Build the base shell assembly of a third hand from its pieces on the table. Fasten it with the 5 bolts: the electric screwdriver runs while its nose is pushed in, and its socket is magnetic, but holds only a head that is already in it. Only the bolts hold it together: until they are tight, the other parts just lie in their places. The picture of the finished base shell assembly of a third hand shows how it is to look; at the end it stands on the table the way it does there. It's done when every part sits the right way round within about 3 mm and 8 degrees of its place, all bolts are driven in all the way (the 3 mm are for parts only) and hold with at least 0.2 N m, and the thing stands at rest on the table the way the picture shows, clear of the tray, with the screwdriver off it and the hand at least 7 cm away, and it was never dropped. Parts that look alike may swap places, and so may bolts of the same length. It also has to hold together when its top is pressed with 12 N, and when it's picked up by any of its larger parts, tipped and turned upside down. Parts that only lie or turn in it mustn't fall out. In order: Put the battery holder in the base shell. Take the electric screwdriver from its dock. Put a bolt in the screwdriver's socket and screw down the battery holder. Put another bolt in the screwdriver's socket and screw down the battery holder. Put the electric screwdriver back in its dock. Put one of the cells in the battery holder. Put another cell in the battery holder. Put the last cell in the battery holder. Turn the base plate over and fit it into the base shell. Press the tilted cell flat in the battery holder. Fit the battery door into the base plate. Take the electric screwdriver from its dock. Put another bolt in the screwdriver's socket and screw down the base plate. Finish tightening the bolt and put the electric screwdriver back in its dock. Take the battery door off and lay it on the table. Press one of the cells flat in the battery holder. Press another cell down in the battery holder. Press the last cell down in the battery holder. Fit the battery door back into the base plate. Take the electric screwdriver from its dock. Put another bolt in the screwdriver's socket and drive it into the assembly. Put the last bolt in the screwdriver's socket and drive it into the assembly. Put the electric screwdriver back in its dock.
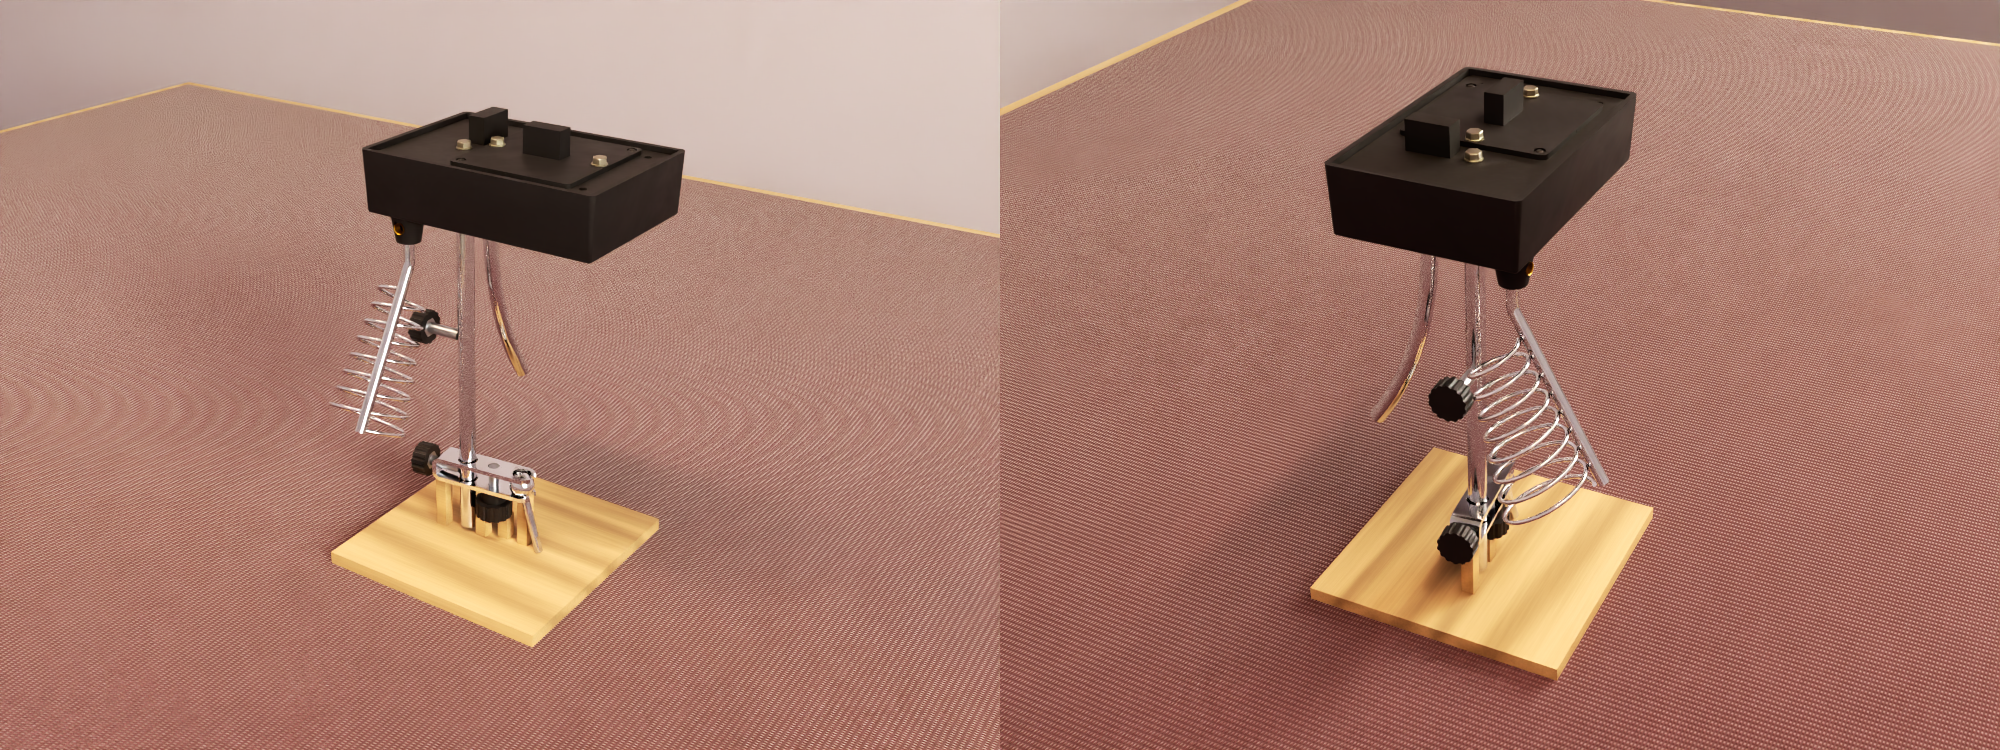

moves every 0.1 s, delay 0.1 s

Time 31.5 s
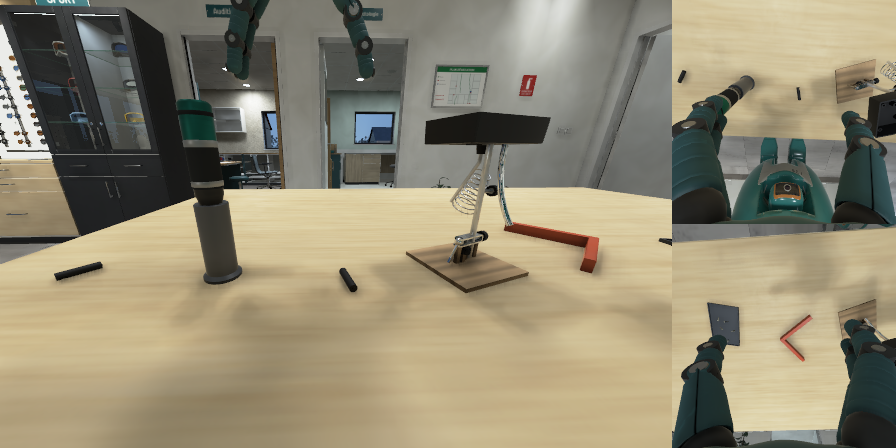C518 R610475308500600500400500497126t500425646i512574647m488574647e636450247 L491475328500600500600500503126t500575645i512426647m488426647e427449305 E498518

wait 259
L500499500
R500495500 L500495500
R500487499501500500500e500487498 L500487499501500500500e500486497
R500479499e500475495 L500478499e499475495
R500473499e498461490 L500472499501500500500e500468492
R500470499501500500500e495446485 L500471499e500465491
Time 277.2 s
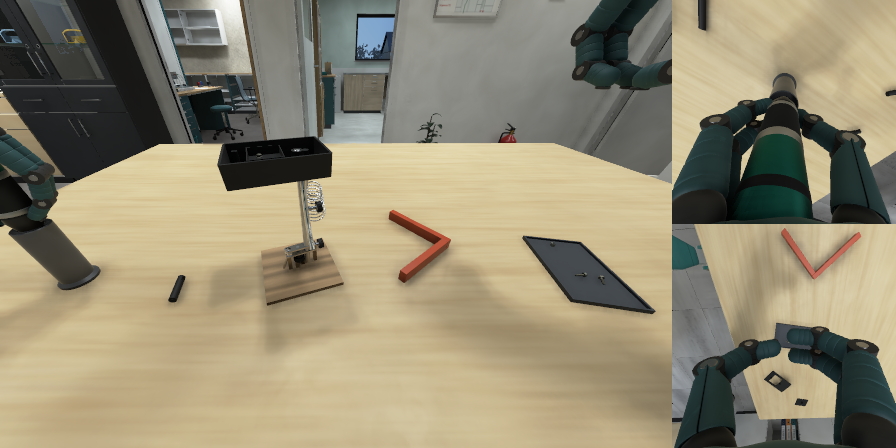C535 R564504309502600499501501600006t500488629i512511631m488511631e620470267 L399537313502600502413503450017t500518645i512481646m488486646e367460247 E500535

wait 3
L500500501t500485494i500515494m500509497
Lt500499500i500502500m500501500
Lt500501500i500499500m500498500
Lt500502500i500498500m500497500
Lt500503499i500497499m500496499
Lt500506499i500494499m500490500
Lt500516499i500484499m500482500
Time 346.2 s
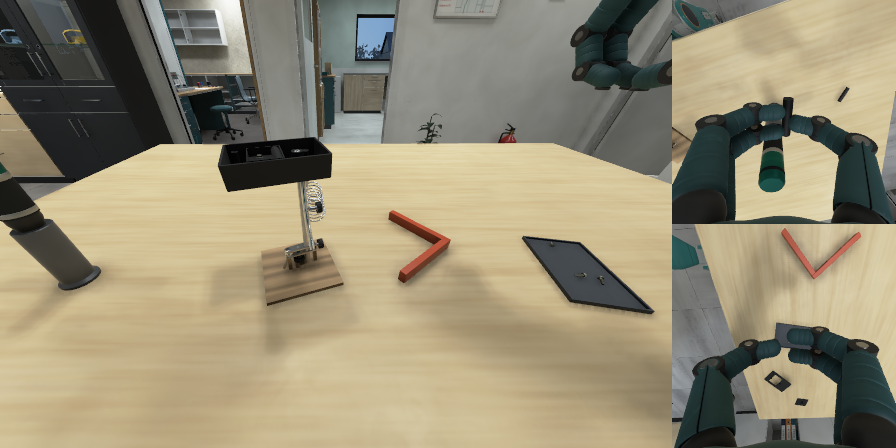C535 R564504309502600499501501600006t500488629i512511631m488511631e620470267 L390520294494600499405494532004t500514630i512493631m488493631e363446229 E500535

L548486510500489501500
L548487511501489502500e510512537
L548502510499490502500
L548500513501490501500
L548498513501490501500
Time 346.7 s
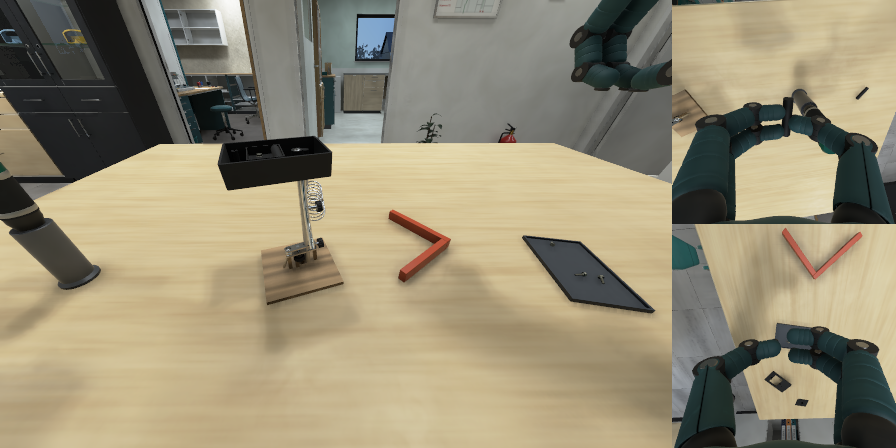C535 R564504309502600499501501600006t500488629i512511631m488511631e620470267 L418514301490599497401490510004t500513630i512493631m488493631e369451249 E500535

L549500511501490501500
L550501511501490502500
L549501512501489502500e536506540
L549501512501489501500
L549500511501490501500
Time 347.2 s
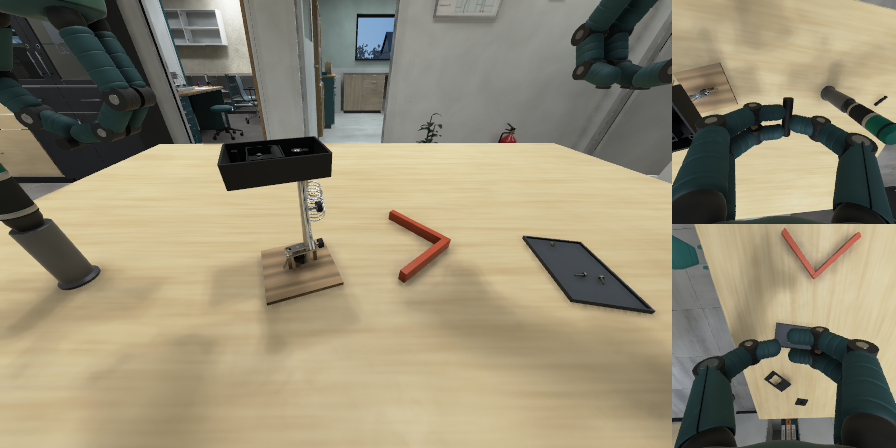C535 R564504309502600499501501600006t500488629i512511631m488511631e620470267 L445514307487599497401487490004t500513630i512493631m488493631e385457272 E500535

L549500511500490502500
L550500512501490502500
L549500512501491501500
L542502510501492501500
L527509506501494501500
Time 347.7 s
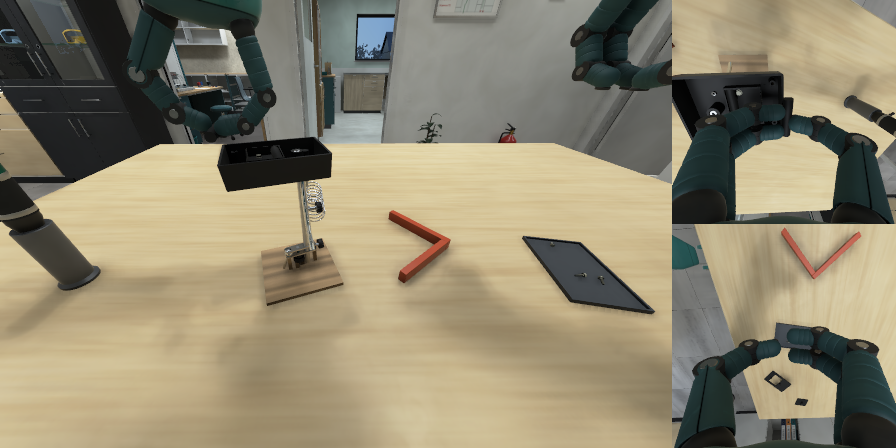C535 R564504309502600499501501600006t500488629i512511631m488511631e620470267 L472514313485599495405484472004t500513630i512493631m488493631e409460288 E500535

L513512503501497500500
L504508501
hold
hold
L500500500
hold
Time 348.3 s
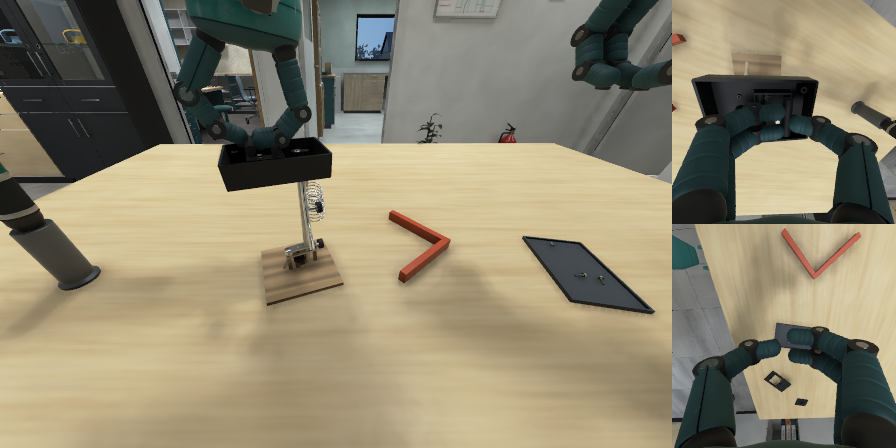C535 R564504309502600499501501600006t500488629i512511631m488511631e620470267 L478518314484599495407483468004t500513630i512493631m488493631e417462291 E500535

hold
hold
hold
hold
Lm500504498
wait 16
L500501500
L501503499
L501504499e501498501
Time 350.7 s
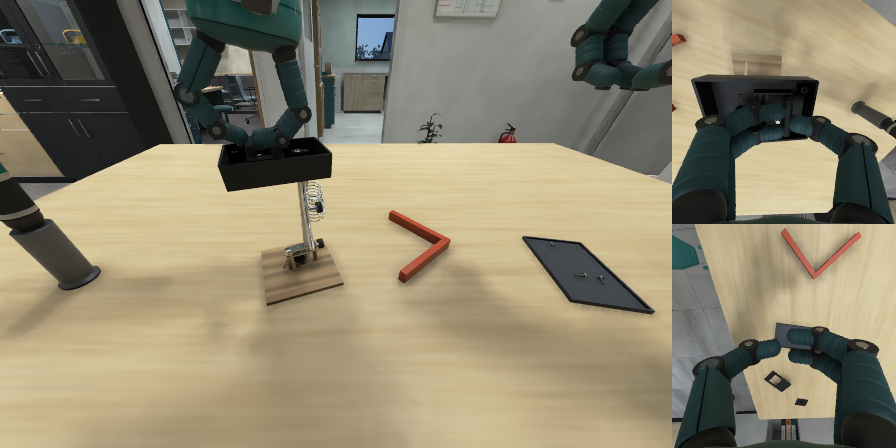C535 R564504309502600499501501600006t500488629i512511631m488511631e620470267 L478518314484599495407484468004t500513630i512493631m488493631e417462291 E500535

L500503500
hold
L500501500
hold
L500501500
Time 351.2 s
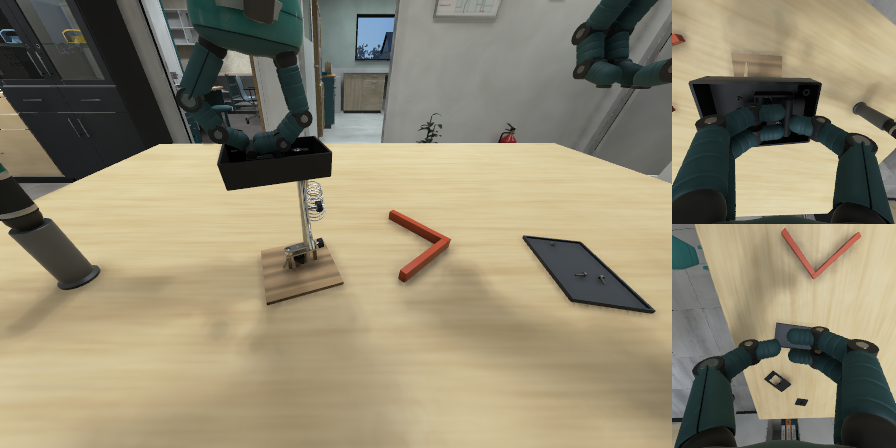C535 R564504309502600499501501600006t500488629i512511631m488511631e620469267 L478519314484599495407484468004t500513630i512493631m488493631e417462291 E500535

Li500504497
hold
hold
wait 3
Li500504498
hold
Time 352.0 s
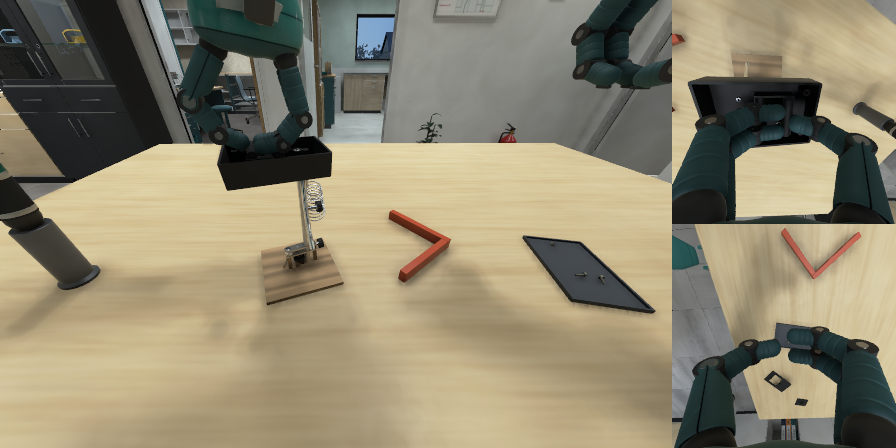C535 R564504309502600499501501600006t500488629i512511631m488511631e620469267 L478519314484599495407484468004t500513630i512493631m488493631e417462291 E500535

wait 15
Lt500496498
Lt500498499i500502499m500502499
Lt500501500i500499500m500499500
Lt500502500i500498500m500498500
hold
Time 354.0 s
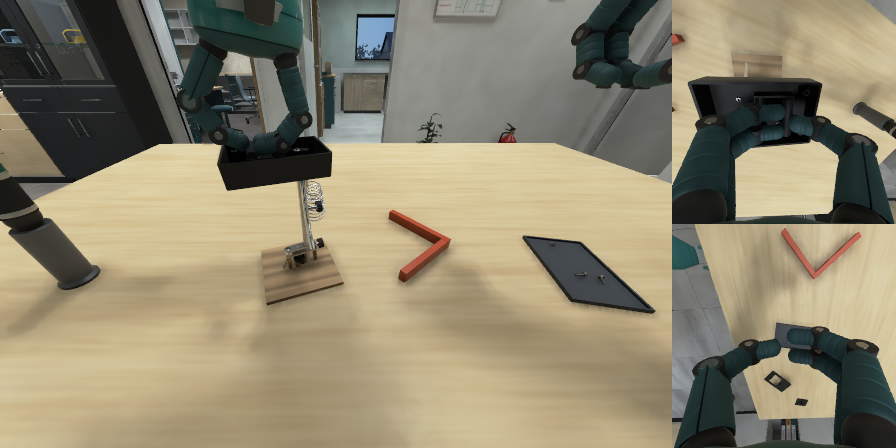C535 R564504309502600499501501600006t500488629i512511631m488511631e620469267 L478519314484599495407484468004t500514630i512493631m488493631e417462291 E500535

Lt500500499i500496500m500496500
Lt500498500
Lt500499500i500496500m500496500
hold
Lt500502500i500497500m500497500
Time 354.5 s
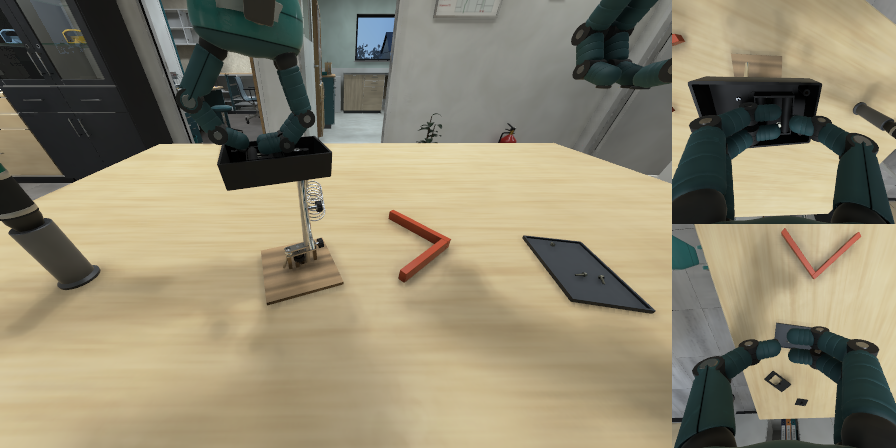C535 R564504309502600499501501600006t500488629i512511631m488511631e620469267 L478519314484599495407484468008t500514630i512489631m488489631e417462291 E500535

hold
hold
hold
L500496500
L499492500
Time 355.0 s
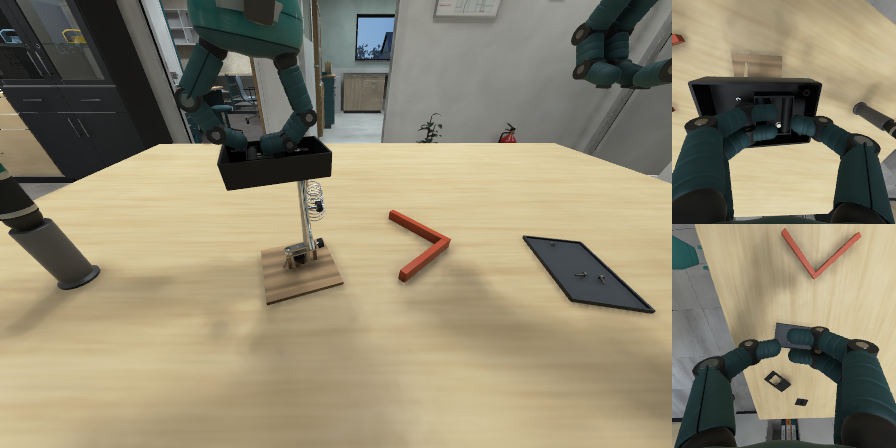C535 R564504309502600499501501600006t500488629i512511631m488511631e620469267 L478519314484599495407484468013t500516630i512486631m488486631e417462291 E500535

L502488504500500499500
L508486510501500497500
L514487516502500494500
L517491522503500492500
L516494521503500492500
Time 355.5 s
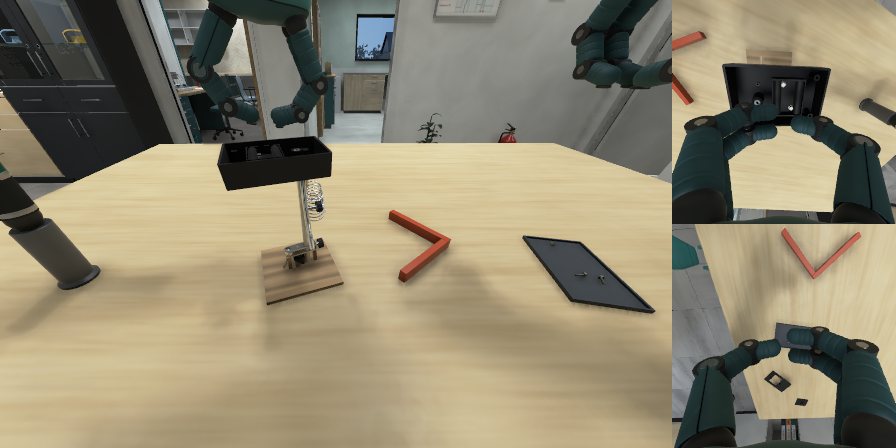C535 R564504309502600499501501600006t500488629i512511631m488511631e620469267 L482512320491600497406490468013t500516630i512486631m488486631e418459292 E500535

L514495516502500492500
L509496510502500495500
hold
L501500500
hold
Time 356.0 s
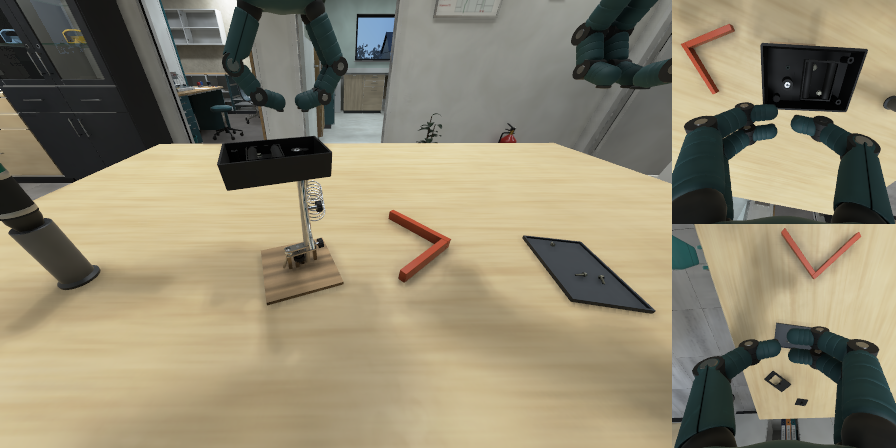C535 R564504309502600499501501600006t500488629i512511631m488511631e620469267 L487510326500600500405500468013t500516630i512486631m488486631e421460293 E500535

hold
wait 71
L498498500500501500500t500503500i500497500m500497500
L492490499500502500500
L482483498500503500500
L468482496500505500500
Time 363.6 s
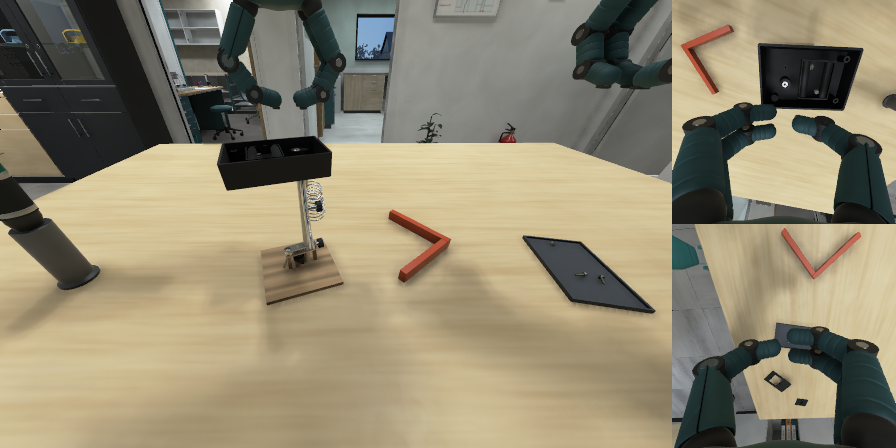C535 R564504309502600499501501600006t500488629i512511631m488511631e620469267 L486509326500600500405500469016t500517630i512484631m488484631e420459292 E500535

L457485494500507500500
L451487493499508500500e459491481
L450486494499509500500
L451486495500509500500
L451487495500508500500
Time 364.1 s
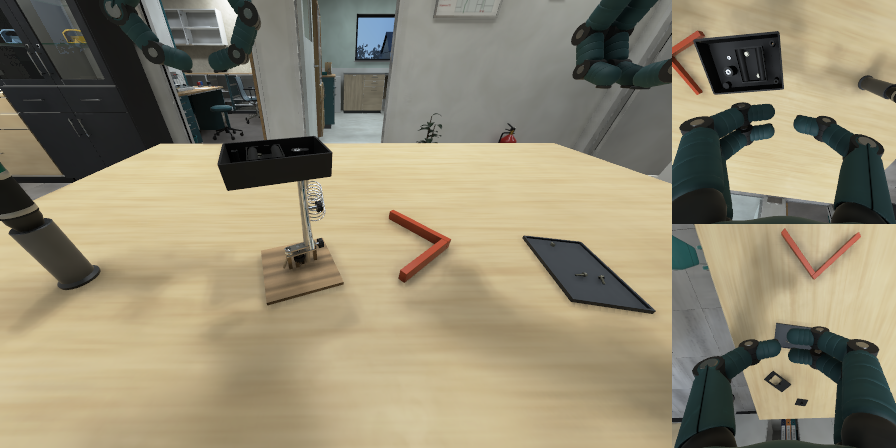C535 R564504309502600499501501600006t500488629i512511631m488511631e620469267 L463500323500600500402500482019t500518630i512483631m488483631e401454284 E500535

L451488495499508500500
L451489495499508501500
L450491495500508501500
L450492495500509500500
L449496494500509500500e476493470
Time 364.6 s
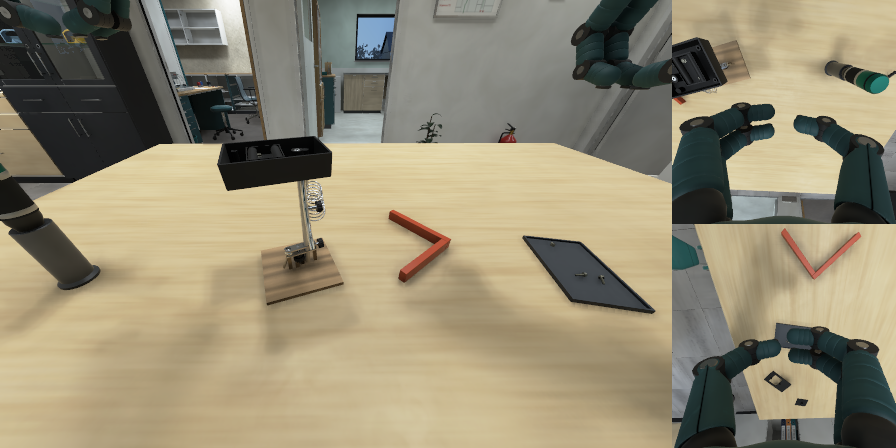C535 R564504309502600499501501600006t500488629i512511631m488511631e620469267 L436494320500600500400500498019t500518630i512483631m488483631e383452270 E500535

L449499494500508500500
L450500494500508500500
L450503495500508501500
L451508495500509501500
L453514495500509500500
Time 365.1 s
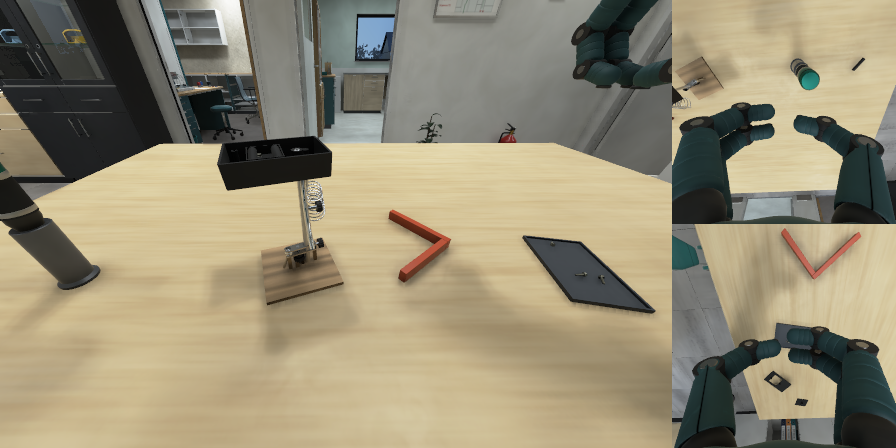C535 R564504309502600499501501600006t500488629i512511631m488511631e620469267 L408493317500600500401500514019t500518630i512483631m488483631e372449253 E500535

L456522496500509500500
L459529495500509501500
L463534495500509501500
L466537495500508500500
L467540495500508500500
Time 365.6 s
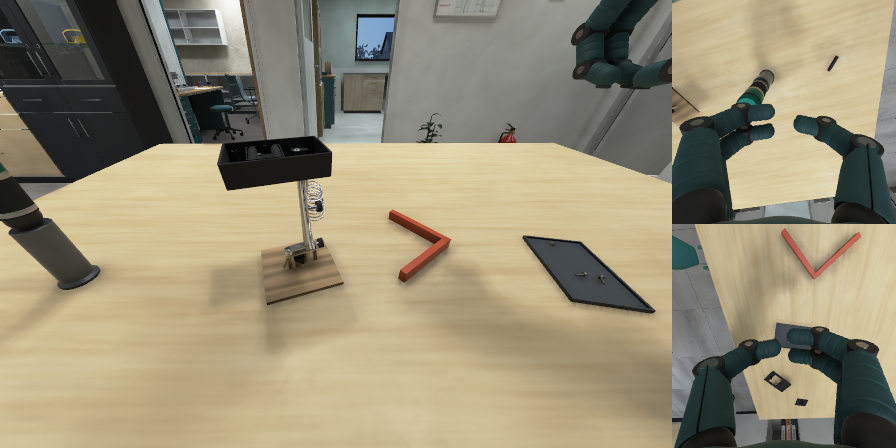C535 R564504309502600499501501600006t500488629i512511631m488511631e620469267 L385506314500600500405500531019t500518630i512483631m488483631e366451242 E500535

L468540495500508501500e497504493
L470539497500508501500
L471538498501508500500
L470541497501509500500
L469540496500509500500
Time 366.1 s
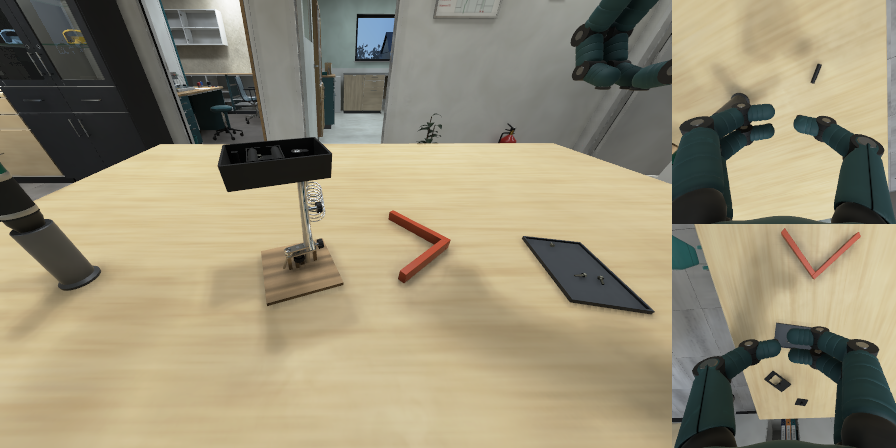C535 R564504309502600499501501600006t500488629i512511631m488511631e620470267 L367529312500600499411500545019t500518630i512483631m488483631e364455239 E500535

L469540495500508500500
L469541496501508501500
L470541496501508501500
L473539496500507500500
L483533498500504500500
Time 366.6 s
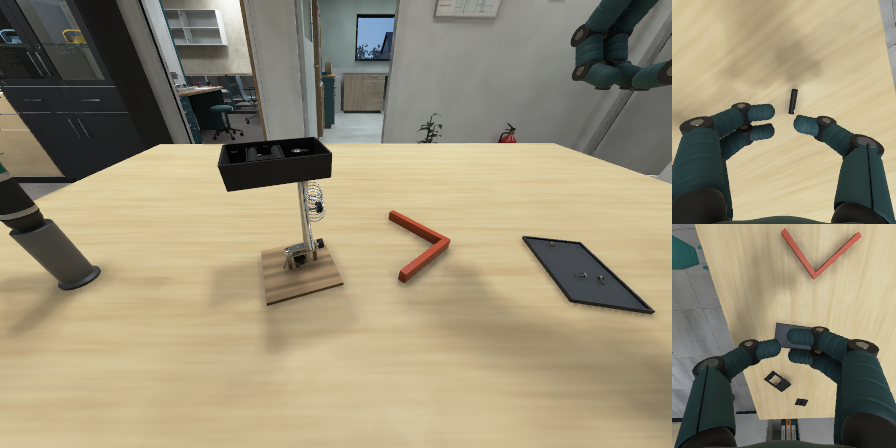C535 R564504309502600499501501600006t500488629i512511631m488511631e620470267 L352549310500600500418500558019t500518630i512483631m488483631e365466242 E500535

L493524499
L499512500
L500503500
hold
hold
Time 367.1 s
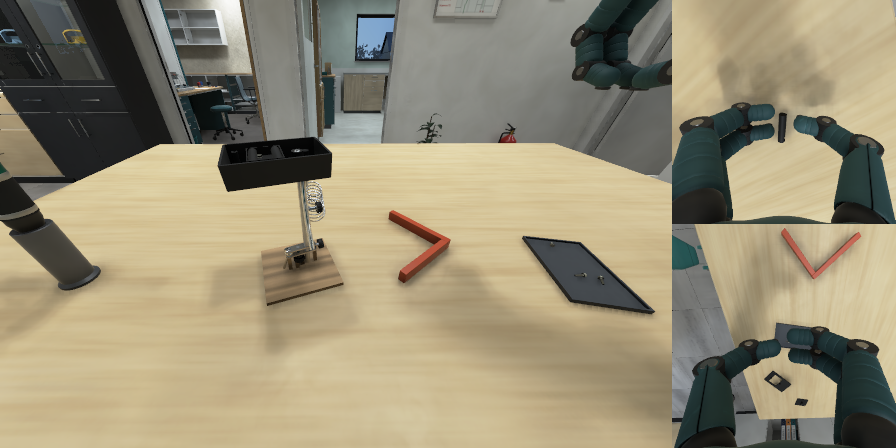C535 R564504309502600499501501600006t500488629i512511631m488511631e620470267 L345562309500600499421501562019t500518630i512483631m488483631e366473244 E500535

hold
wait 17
Lm500499500
L503502505500501500500i500499500
L508505511
L511507514e506505512
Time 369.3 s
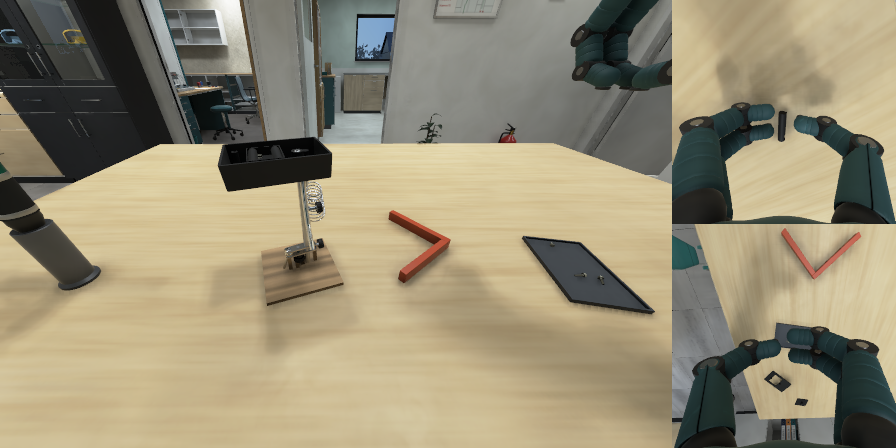C535 R564504309502600499501501600006t500488629i512511631m488511631e620470267 L347562311500600500422500563019t500519630i512483631m488482631e366474245 E500535

L510508513501501501500
L507509509
L503509503500500500500
L500507500
hold
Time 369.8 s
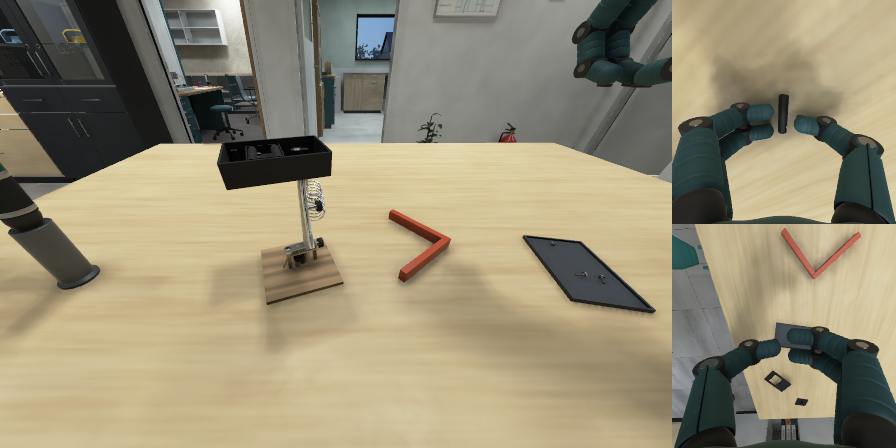C535 R564504309502600499501500600006t500488629i512511631m488511631e620469267 L350566315500600500422500563020t500519630i512482631m488482631e369477250 E500535

L500500500
hold
hold
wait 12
Lt500495500i500505500m500505500
hold
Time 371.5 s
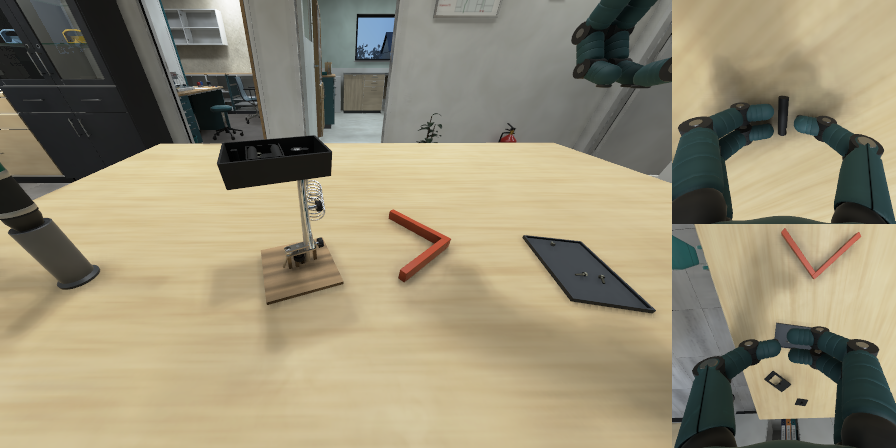C535 R564504309502600499501501600006t500488629i512511631m488511631e620469267 L350567315500600500422500563020t500519630i512482631m488482631e369477250 E500535

Lt500495500i500506500m500506500
Lt500496499i500506499m500506499
Li500506499m500506499
Lt500497500i500505500m500505500
Lt500497500i500505500m500505500
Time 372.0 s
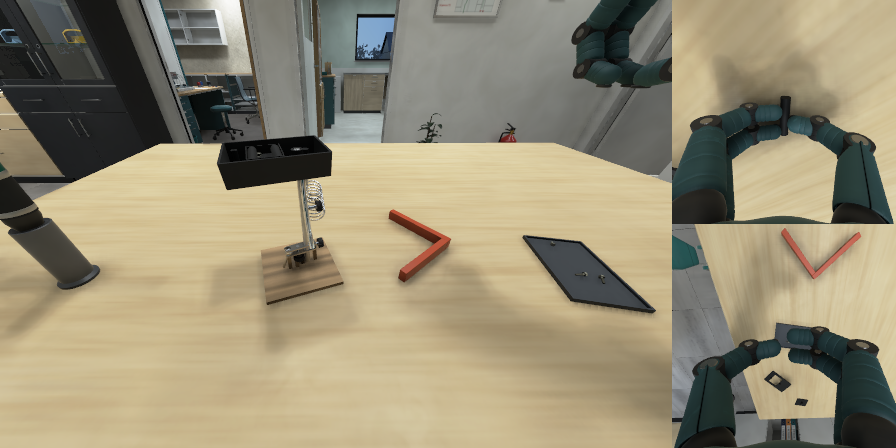C535 R564504309502600499501501600006t500488629i512511631m488511631e620469267 L350567315500600500422500563005t500512630i512490631m488490631e369477250 E500535

Lt500500499i500501499m500501499
L499501500t500498497i500502498m500502498
Lt500497496
Lt500495497i500503498m500503498
hold
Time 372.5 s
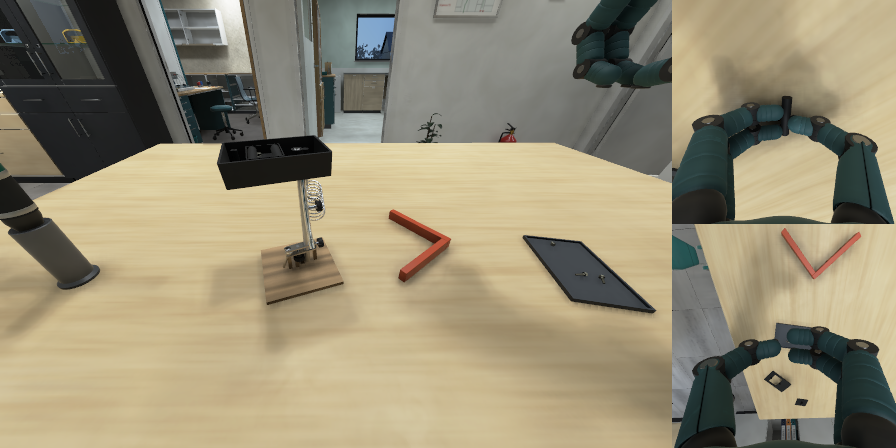C535 R564504309502600499501501600006t500488629i512511631m488511631e620469267 L350567315500600500422500563005t500513629i512491631m488491631e369477250 E500535

hold
hold
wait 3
Lt500496498
hold
hold
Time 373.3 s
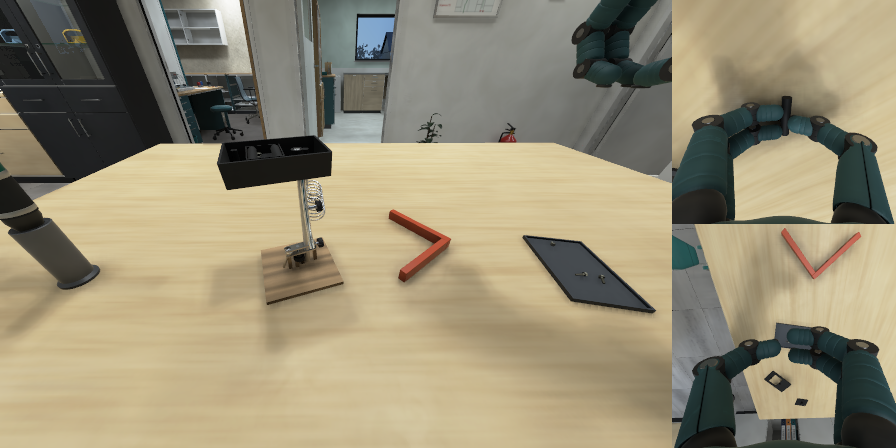C535 R564504309502600499501501600006t500488629i512511631m488511631e620469267 L350567315500600500422500563005t500512629i512491631m488491631e369477250 E500535

hold
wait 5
L500499500
L501495500
L501492500
L500491500
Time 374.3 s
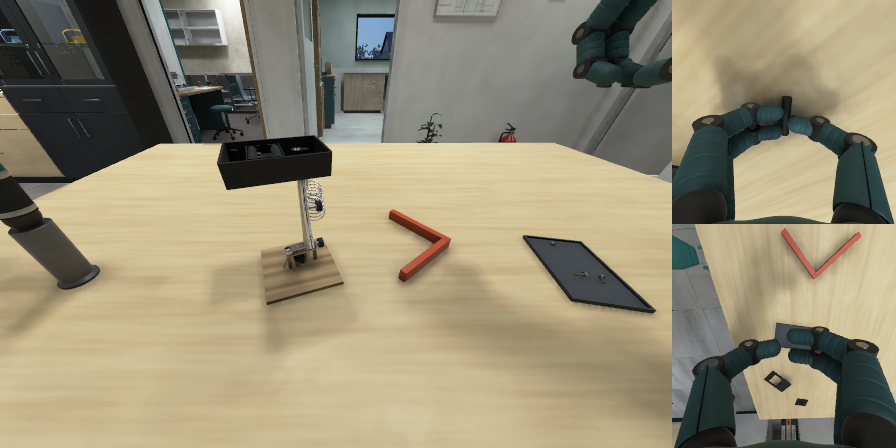C535 R564504309502600499501501600006t500488629i512511631m488511631e620469267 L350565315500600500422500563005t500512629i512491631m488491631e369477250 E500535

L500494500
L500497500
hold
hold
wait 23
L501493500500497500500
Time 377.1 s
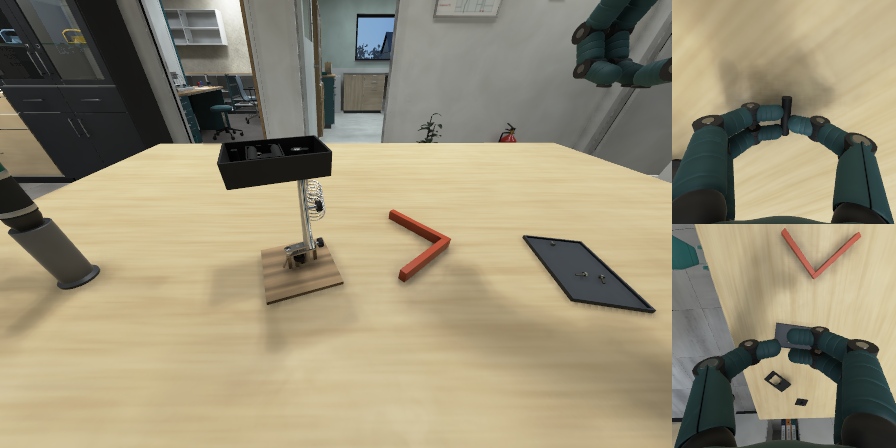C535 R564504309502600499501501600006t500488629i512511631m488511631e620469267 L350563315500600500422500563005t500512629i512491631m488491631e368475249 E500535

L502482500500493500500
L504468500500486500500
L509458499500477500500
L511453498500471500500
L511452498500470500500
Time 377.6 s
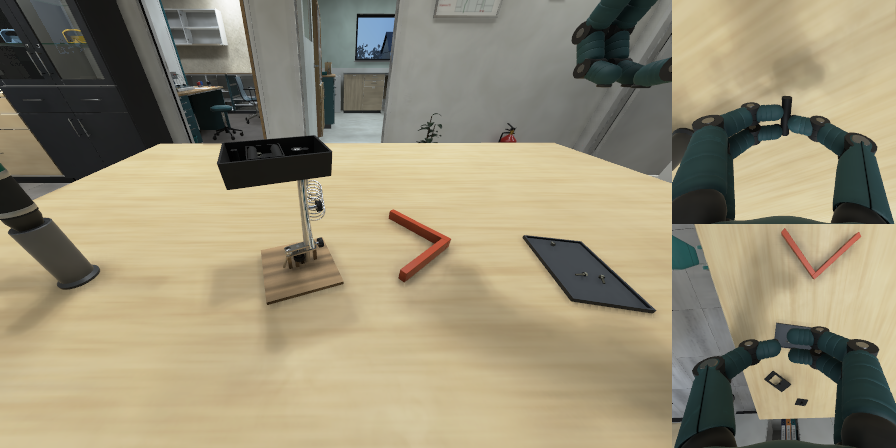C535 R564504309502600499501501600006t500488629i512511631m488511631e620469267 L352551315499600500411499545005t500512629i512491631m488491631e366467246 E500535

L511452499500469500500e498474492
L511452499500469500500
L510452500499469500500
L509452502499469500500
L510453502500469500500
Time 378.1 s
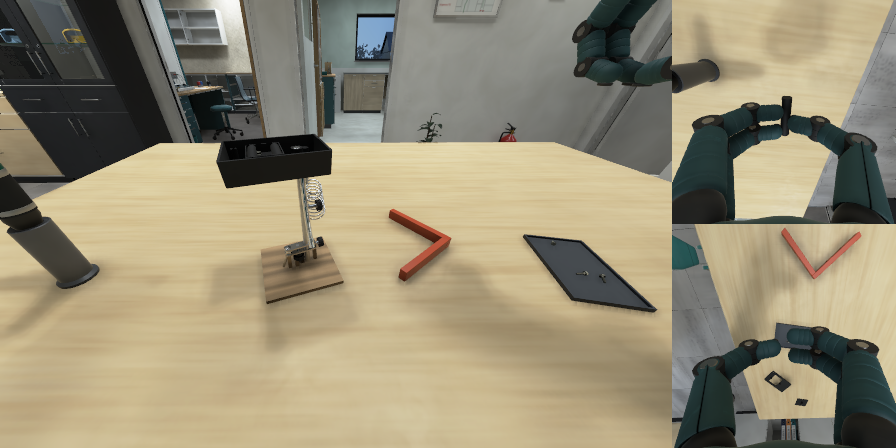C535 R564503309502600499501501600006t500488629i512511631m488511631e620469267 L358523314498600500401498488004t500512629i512491631m488491631e365454241 E500535

L511452501500469500500
L514454500500469500500
L519458500500468500500
L526466501500468500500e504489504
L536478501500468500500
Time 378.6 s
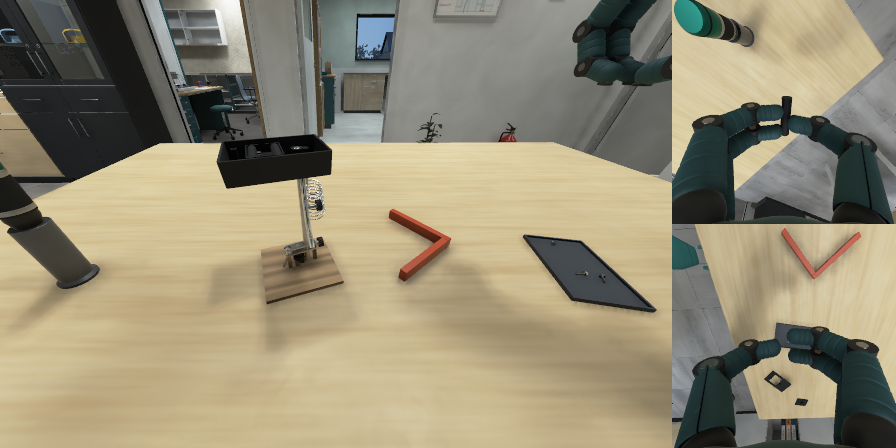C535 R564503309502600499501501600006t500488629i512511631m488511631e620469267 L366498315498600500424498434004t500512629i512491631m488491631e366448241 E500535

L543489500500468500500
L547499500500468500500
L548500501501469500500
L550501501500469500500
L550500501500469500500
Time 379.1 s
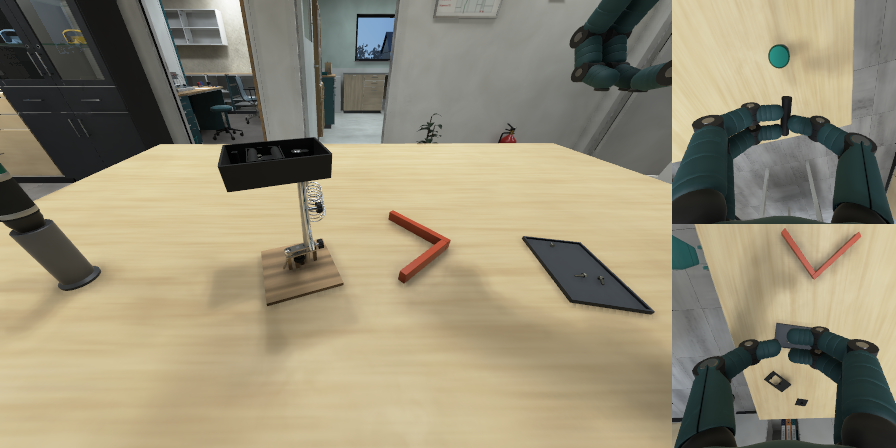C535 R564504309502600499501501600006t500488629i512511631m488511631e620470267 L389493315497600500475499403004t500512629i512491631m488491631e368447245 E500535

L551499501501469500500
L551500501501468500500e512500523
L550500502500468500500
L550501501500469500500
L550499501501469500500
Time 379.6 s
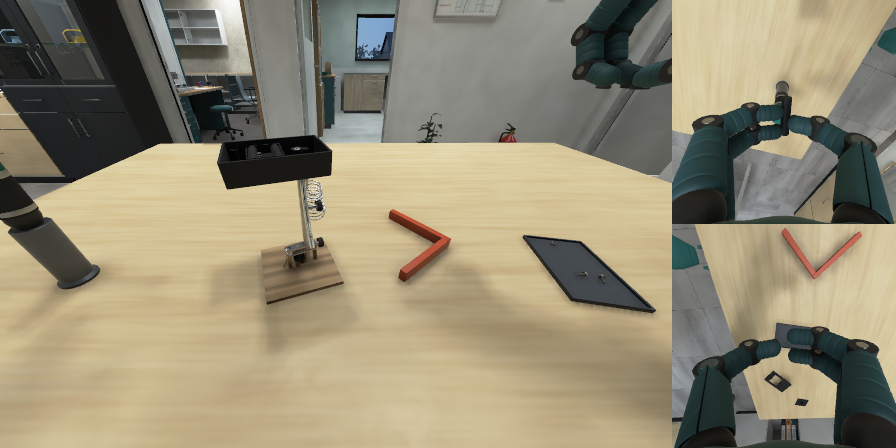C535 R564504309502600499501501600006t500488629i512511631m488511631e620469267 L417493316497600499533500406004t500512629i512491631m488491631e374447258 E500535

L550501500501469500500
L549500500501469500500
L549500500501469500500e526496525
L551500499501469500500
L551503499501468500500
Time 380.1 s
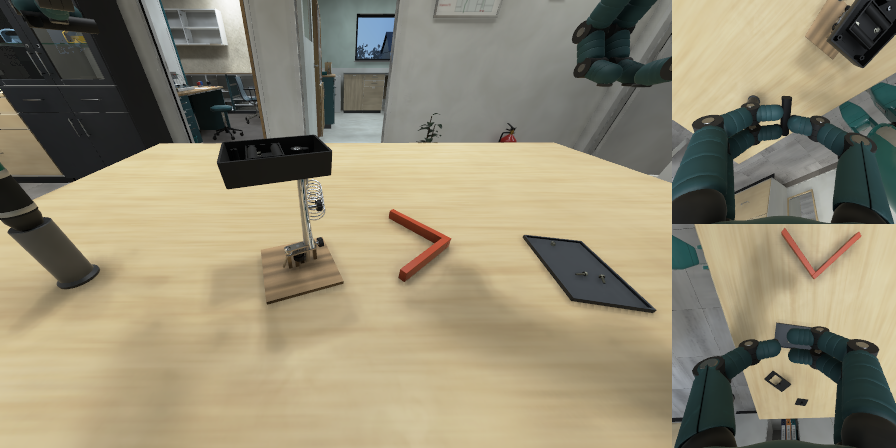C535 R564504309502600499501501600006t500488629i512511631m488511631e620469267 L444493316496600499579502439004t500512629i512491631m488491631e387447272 E500535

L549511500501467500500
L544518500501467500500
L538527499501468500500
L528528498501474500500
L515518499501484500500
